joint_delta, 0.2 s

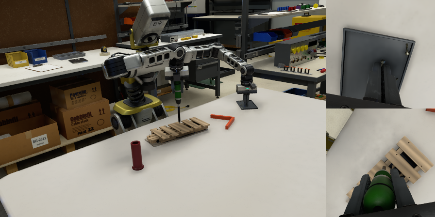R joints 105 28 -87 112 -62 85 -53, 319 -23 972, -19 18 -97, 67 74 0, 31. L joints 65 86 -82 99 86 -74 151, 361 473 775, 0 0 -100, -67 -74 0, 2. Torso joints 326. Base. Camera 1396 -961 1398, -74 58 -34, 63 77 -7

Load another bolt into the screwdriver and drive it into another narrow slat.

R495501497503494496500490 L513511517513520474488499 B500500500
